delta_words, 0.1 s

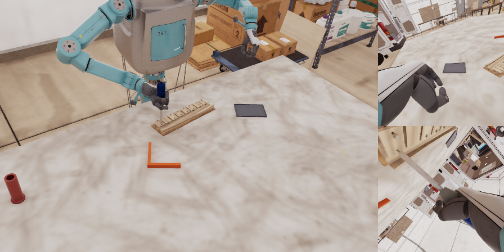R -51 891 1188, 27 1 -96, 96 -3 27, 0, tips 35 63 103, 20 36 69, 6 35 69. L 340 898 1651, -34 91 -24, -59 0 81, 0, tips 18 -36 106, 18 -58 107, 7 -43 74. Base. Camera 1060, 4 64 77, 100 -6 0

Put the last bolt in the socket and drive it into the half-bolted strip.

R down 1 tipaway 0t499502499i502511486m501509489 L right 0 open 1t500500500i500500500m500500500
